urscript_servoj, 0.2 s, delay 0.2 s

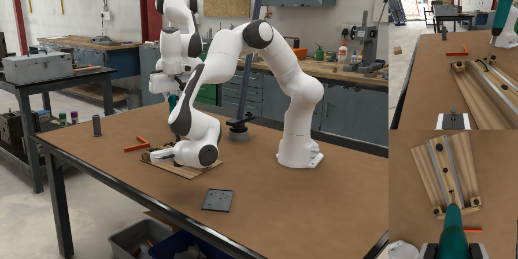R joints 45 -9 -2 136 0 53 -35, 409 -37 286, 0 0 -100, 98 -21 0, 35. L joints 34 39 -32 114 86 95 29, 572 123 138, -25 -93 -28, -97 26 0, 2. Camera 1456 1134 686, -67 -67 -33, -70 71 -1
servoj([0.7771, -0.1580, -0.0305, 2.3757, -0.0054, 0.9273, -0.6107]) # right
rq_move(145) # right
servoj([0.6005, 0.6735, -0.5553, 1.9912, 1.5013, 1.6667, 0.5136]) # left
rq_move(249) # left

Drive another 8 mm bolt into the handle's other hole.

servoj([0.7771, -0.1620, -0.0297, 2.3686, -0.0052, 0.9373, -0.6100]) # right
rq_move(254) # right
servoj([0.6009, 0.6754, -0.5495, 1.9916, 1.5052, 1.6642, 0.5160]) # left
rq_move(255) # left
